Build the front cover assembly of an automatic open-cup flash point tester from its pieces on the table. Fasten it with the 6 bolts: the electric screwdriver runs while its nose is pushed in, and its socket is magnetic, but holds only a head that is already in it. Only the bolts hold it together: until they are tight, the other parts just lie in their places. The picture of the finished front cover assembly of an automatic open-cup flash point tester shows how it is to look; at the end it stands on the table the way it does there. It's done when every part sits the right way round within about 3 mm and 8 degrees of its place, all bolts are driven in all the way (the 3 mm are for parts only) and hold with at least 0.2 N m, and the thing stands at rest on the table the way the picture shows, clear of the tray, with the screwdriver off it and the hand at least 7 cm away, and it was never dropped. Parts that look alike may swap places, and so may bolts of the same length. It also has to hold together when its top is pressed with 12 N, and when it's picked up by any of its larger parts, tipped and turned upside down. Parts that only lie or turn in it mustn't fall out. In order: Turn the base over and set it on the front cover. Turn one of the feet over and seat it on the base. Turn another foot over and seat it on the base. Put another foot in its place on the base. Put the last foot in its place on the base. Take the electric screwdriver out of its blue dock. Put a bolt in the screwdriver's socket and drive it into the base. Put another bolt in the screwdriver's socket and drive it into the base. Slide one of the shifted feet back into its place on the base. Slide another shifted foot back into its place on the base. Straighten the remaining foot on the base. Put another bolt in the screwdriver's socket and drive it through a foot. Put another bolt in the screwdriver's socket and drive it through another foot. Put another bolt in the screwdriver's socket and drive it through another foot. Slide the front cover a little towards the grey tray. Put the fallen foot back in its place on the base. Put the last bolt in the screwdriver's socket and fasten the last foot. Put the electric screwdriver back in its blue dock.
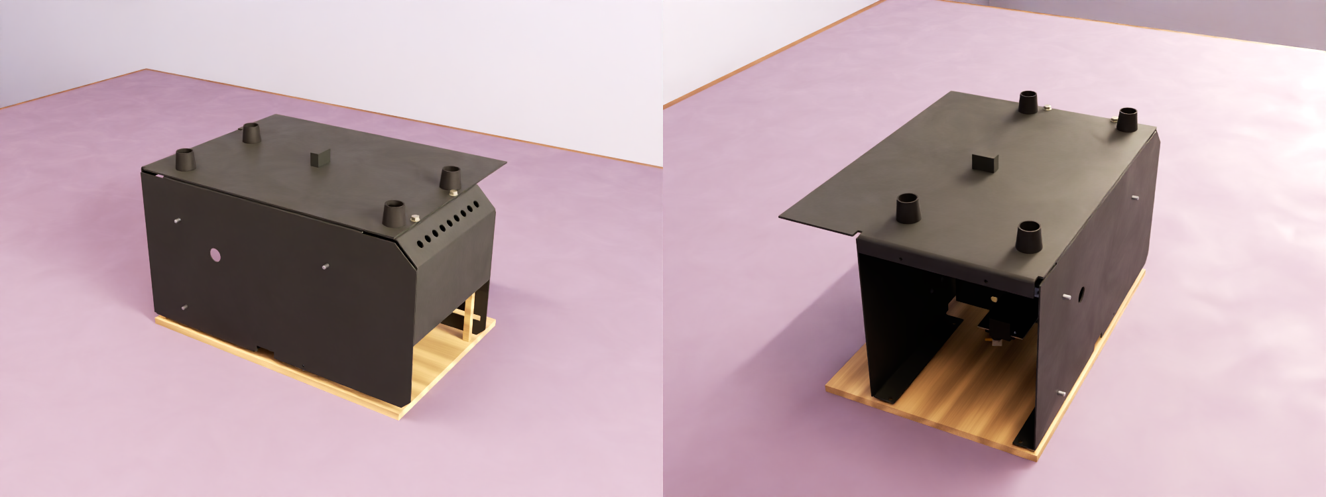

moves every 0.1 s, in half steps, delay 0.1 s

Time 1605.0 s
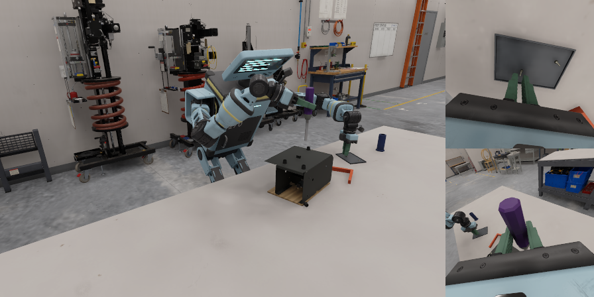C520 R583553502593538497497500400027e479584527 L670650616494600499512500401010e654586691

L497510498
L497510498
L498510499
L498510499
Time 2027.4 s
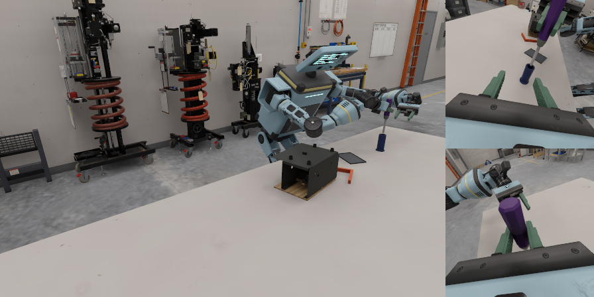C520 R738594642585538537540500408027e623608620 L765610654433540437432500573060e764595755

R500508500
R501508503
R499508502
R500508500
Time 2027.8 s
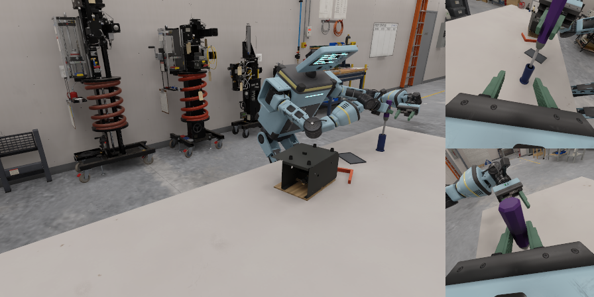C520 R738596642585538537540500408027e622610620 L765610654433540437432500573060e764595755

R500508500
R500508500
R499506502
R497504501
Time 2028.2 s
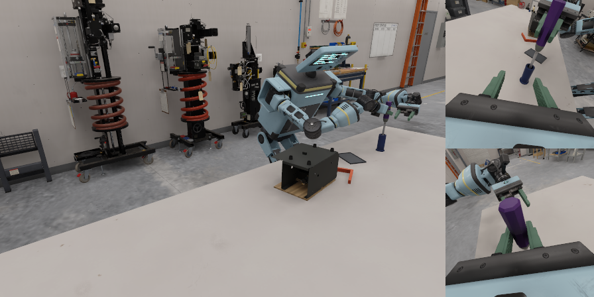C520 R738598643585538537540500408027e622611621 L765610654433540437432500573060e764595755

hold
R500500500
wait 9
R500502500
R500508500
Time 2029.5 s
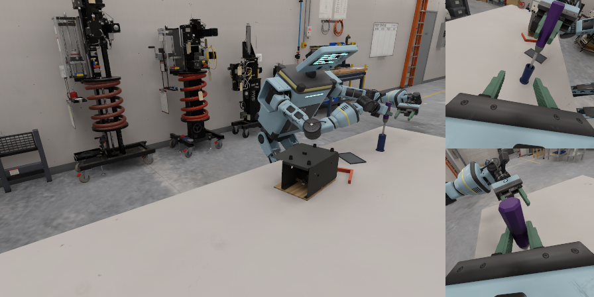C520 R738599643585538537540500408027e622611621 L765610654433540437432500573060e764595755

R498518499
R498528499
R500538500
R500542500
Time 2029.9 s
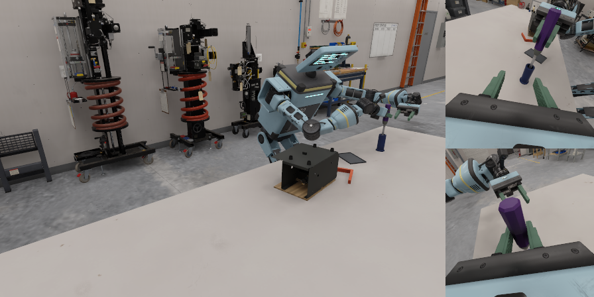C520 R738602643585538537540500408027e621613621 L765610654433540437432500573060e764595755

R498544499
R498542499
R500534500
R502524501
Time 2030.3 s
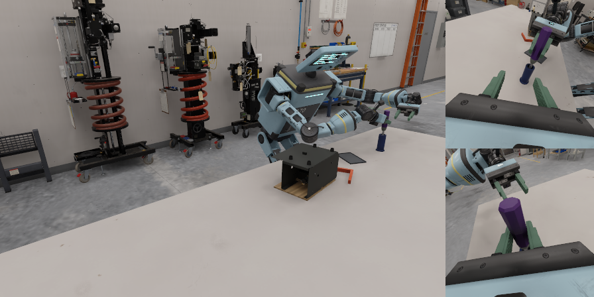C520 R738612642585537537540500408027e619618623 L765610654433540437432500573060e764595755

R502514501
R499506502
hold
hold
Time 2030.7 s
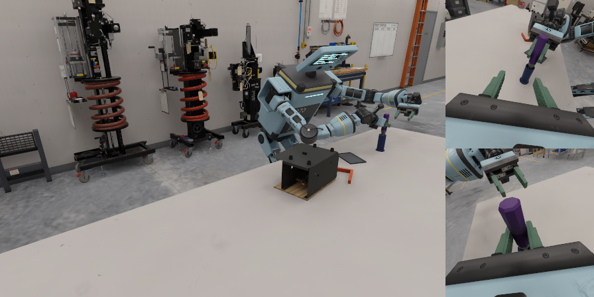C520 R738616643585538537540500408027e618620624 L765610654433540437432500573060e764595755

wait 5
R500502500
R500508500
R500510500
R500510500
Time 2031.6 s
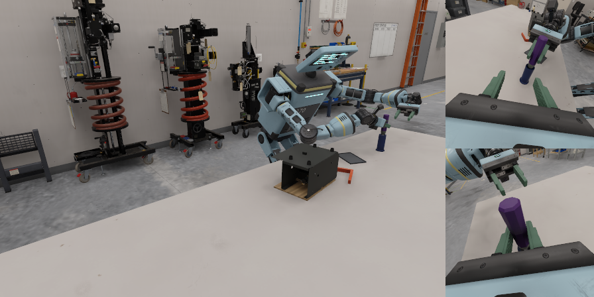C520 R738617643585538537540500408027e618620624 L765610654433540437432500573060e764595755

R498510499
R498510499
R500508500
hold
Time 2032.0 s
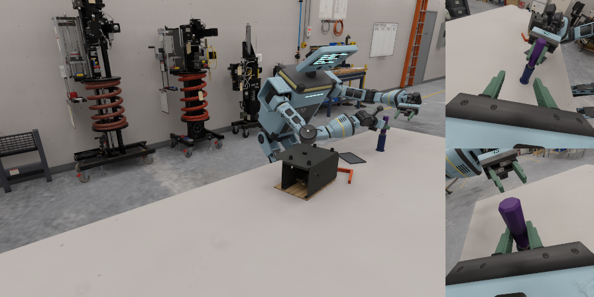C520 R738619642585538537540500408027e617621625 L765610654433540437432500573060e764595755

R502498501
hold
hold
hold
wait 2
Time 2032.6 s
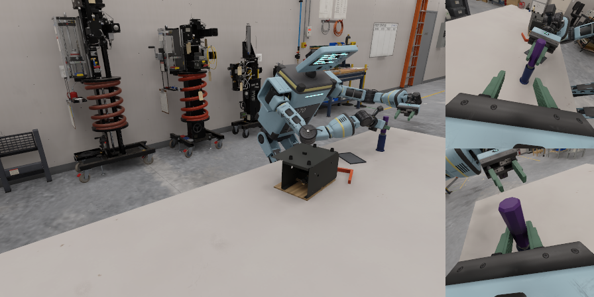C520 R738619642585538537540500408027e617621625 L765610654433540437432500573060e764595755

hold
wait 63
R502500501500500500533
hold
hold
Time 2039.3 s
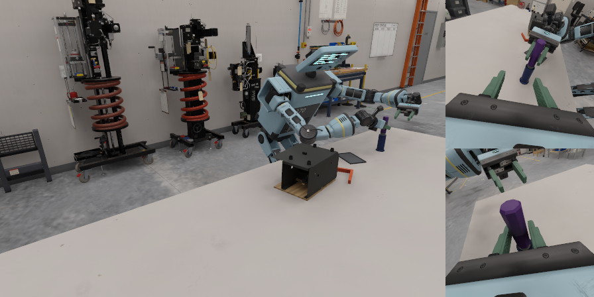C520 R738619643585538537540500408041e617621625 L765610654433540437432500573060e764595755

hold
hold
hold
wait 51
R495498497
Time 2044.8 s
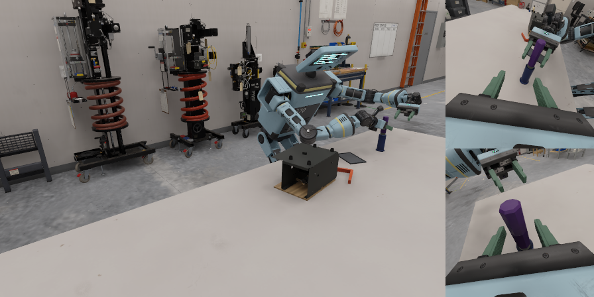C520 R738619643585538537540500408060e617621625 L765610654433540437432500573060e764595755

R487498494
R474500489
R461500485
R453492480
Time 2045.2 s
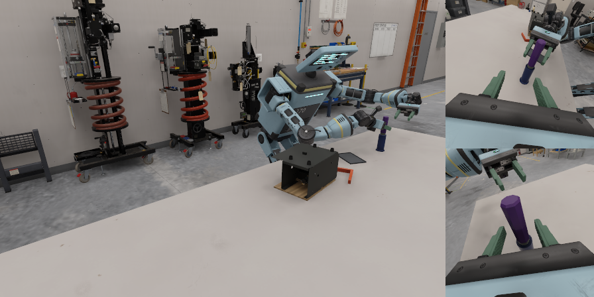C520 R734619641585538537540500408060e615621623 L765610654433540437432500573060e764595755

R453482477
R458472476
R464464478
R470454477
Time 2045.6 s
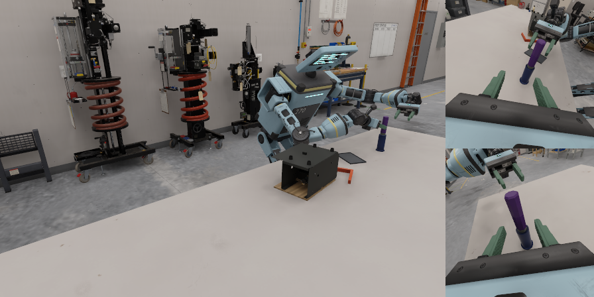C520 R725615636585538537540500408060e606622619 L765610654433540437432500573060e764595755

R472450478
R475448480
R478446480
R479446481
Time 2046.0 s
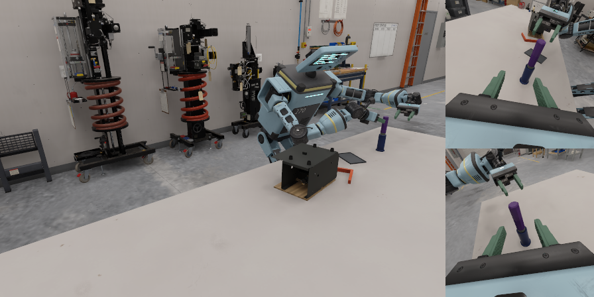C520 R718603631585538537540500408060e602617615 L765610654433540437432500573060e764595755

R481450482
R483456486
R486464488
R491474489
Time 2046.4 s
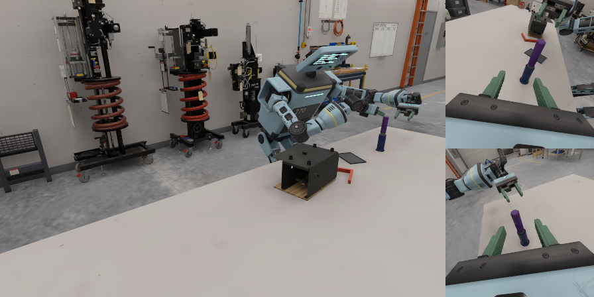C520 R714593628585538537540500408060e601612611 L765610654433540437432500573060e764595755

R493486493
R497492498
hold
hold
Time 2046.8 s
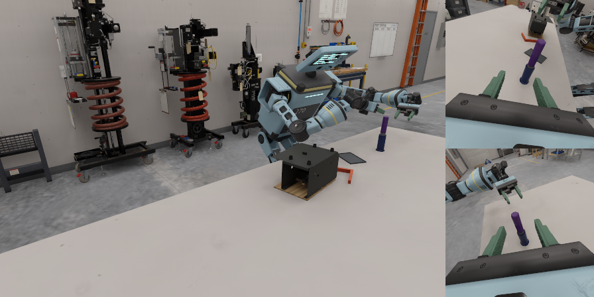C520 R713590626585538537540500408060e601610610 L765610654433540437432500573060e764595755

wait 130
R501498498
R504490498
R507480497
R515464496
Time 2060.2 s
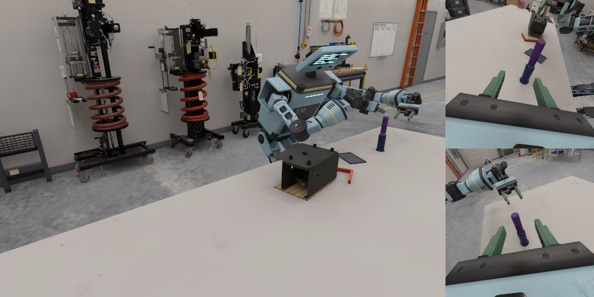C520 R713589626585538537540500408060e601609609 L765610654433540437432500573060e764595755

R523450492
R526440491
R527434492
R527436492
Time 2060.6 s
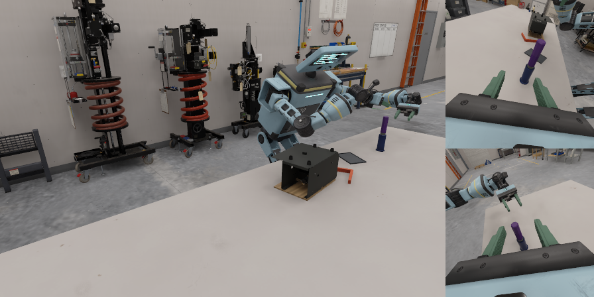C520 R718579625585538537540500408060e607602608 L765610654433540437432500573060e764595755

R527442492
R523450492
R517462493
R509474494
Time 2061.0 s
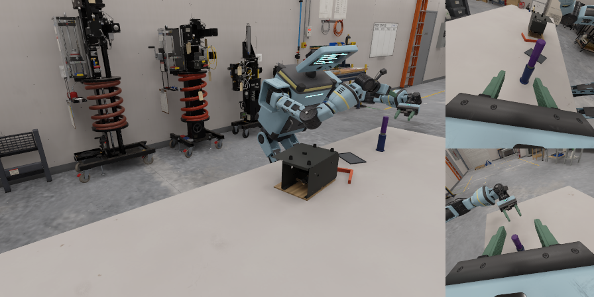C520 R723566623585538537540500408060e615591609 L765610654433540437432500573060e764594755

R505484496
R503492499
hold
hold
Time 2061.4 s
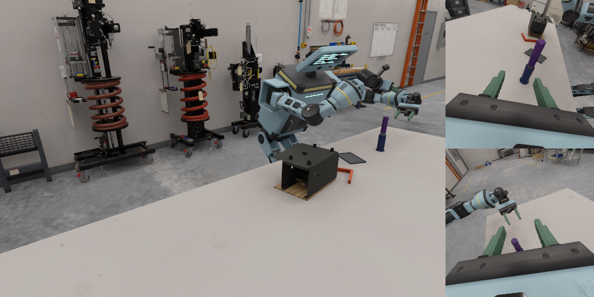C520 R725562622585538537540500408060e617588609 L765610654433540437432500573060e764595755

hold
hold
hold
hold
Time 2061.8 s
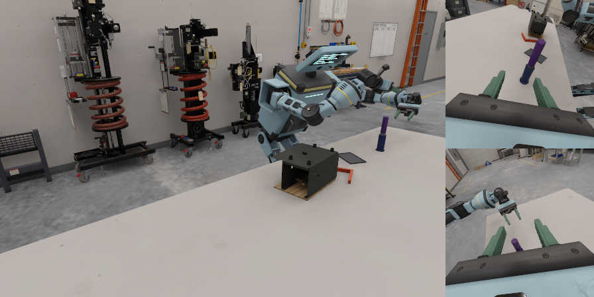C520 R725562622585538537540500408060e617588609 L765610654433540437432500573060e764595755

hold
hold
hold
hold
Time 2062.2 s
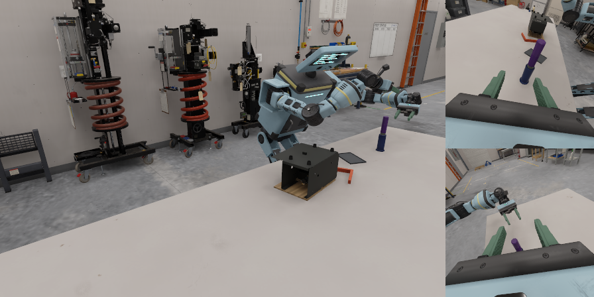C520 R725562622585538537540500408060e617588609 L765610654433540437432500573060e764595755

done
